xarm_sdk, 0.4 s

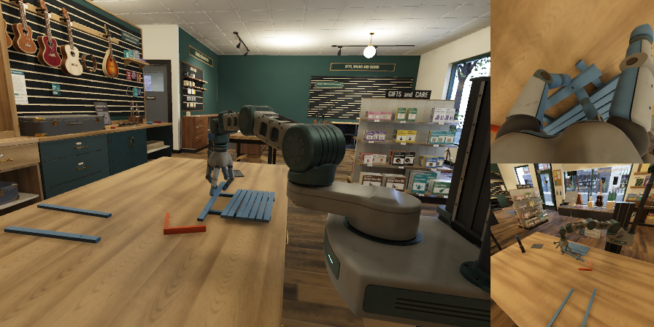R 560 -476 55, 0 0 -100, -100 0 0, 17, tips 0 -16 157, 117 0 144, 0 20 158, -112 0 148. Base. Camera 277 583 398, 16 -96 -21, -99 -17 4
arm.set_servo_cartesian([559.8, -475.7, 54.7, 180.0, -0.2, -90.2])
arm.set_gripper_position(92)
arm.move_thumb(0.0, -16.3, 157.4)
arm.move_index(116.9, 0.0, 144.4)
arm.move_middle(0.0, 20.1, 157.6)
arm.move_ring(-112.0, 0.0, 147.6)
base.move(0.0, 0.0, 0.0)

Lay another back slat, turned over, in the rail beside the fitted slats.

arm.set_servo_cartesian([559.7, -455.6, 111.7, 179.9, -0.1, -90.2])
arm.set_gripper_position(15)
arm.move_thumb(0.0, -12.4, 155.7)
arm.move_index(112.9, 0.0, 147.3)
arm.move_middle(0.0, 14.3, 155.0)
arm.move_ring(-111.8, 0.0, 147.2)
